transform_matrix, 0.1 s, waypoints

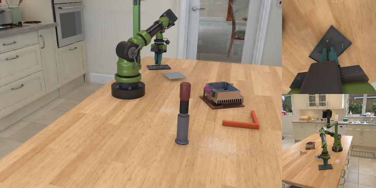R 15 503 36, -2 -7 -100, -97 25 0, 11. Camera 464 -1164 485, -30 88 -36, 95 32 0
matrix: -0.252 -0.968 -0.019 0.015 -0.965 0.252 -0.072 0.503 0.074 0.001 -0.997 0.036; gripper: 0.011

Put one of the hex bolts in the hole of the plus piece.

matrix: -0.274 -0.962 -0.021 0.018 -0.959 0.275 -0.071 0.519 0.074 0.001 -0.997 0.029
